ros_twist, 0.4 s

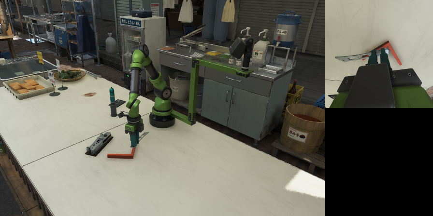R 343 155 77, 0 0 -100, 93 36 0, 14. Camera 954 982 785, -62 -64 -45, -72 69 1

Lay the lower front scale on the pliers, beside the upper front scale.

twist: {linear: {x: 0.138, y: -0.167, z: 0.011}, angular: {x: 0.01, y: 0.01, z: 0.10}}
gripper: {position: 0.009}
